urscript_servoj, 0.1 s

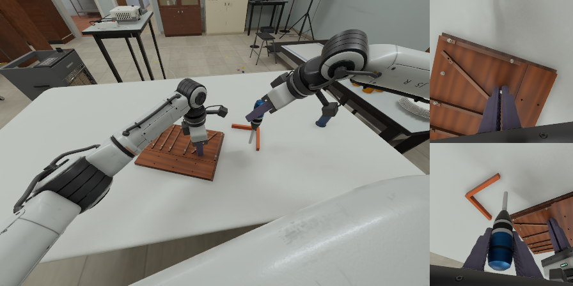R joints 101 81 -92 130 -100 67 -147, 460 -285 182, 51 18 -84, -33 95 0, 37. L joints 67 -9 -67 63 56 -101 147, 482 -86 34, 1 0 -100, -99 11 -1, 5. Torso joints 290. Base. Head -20 50. Camera 143 -27 494, 60 -22 -77, -34 -94 0
servoj([1.7566, 1.4111, -1.6003, 2.2675, -1.7508, 1.1779, -2.5640]) # right
rq_move(180) # right
servoj([1.1708, -0.1628, -1.1621, 1.0911, 0.9809, -1.7625, 2.5705]) # left
rq_move(246) # left
set_torso([0.290])
set_base([0.000, 0.000, 0.0000])
set_head([-0.3480, 0.8743])

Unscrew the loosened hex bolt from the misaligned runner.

servoj([1.7567, 1.4117, -1.5998, 2.2707, -1.7524, 1.1792, -2.5614]) # right
rq_move(200) # right
servoj([1.1566, -0.1143, -1.1762, 1.1730, 1.0026, -1.7803, 2.6026]) # left
rq_move(255) # left
set_torso([0.291])
set_base([0.000, 0.000, 0.0002])
